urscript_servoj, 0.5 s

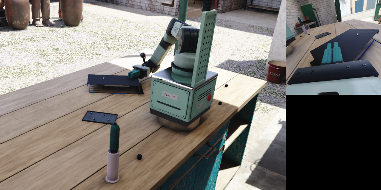R joints 52 89 20 68 35 95 30, 408 -156 837, 0 100 -3, 100 0 -3, 6. Camera -594 1245 1478, 50 -77 -40, -82 -57 8
servoj([0.9132, 1.5513, 0.3415, 1.1953, 0.6119, 1.6597, 0.5303])
rq_move(238)

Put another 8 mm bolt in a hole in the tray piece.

servoj([0.9117, 1.5584, 0.3405, 1.1907, 0.6111, 1.6588, 0.5280])
rq_move(255)
